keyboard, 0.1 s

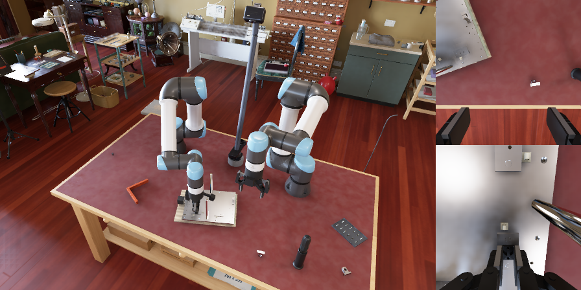R -89 1198 1006, 0 100 0, -9 0 -100, 12. L 162 939 888, -1 100 -1, 91 0 -42, 85. Camera 1252, 1 61 79, 100 -2 0

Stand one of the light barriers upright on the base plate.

R> z14
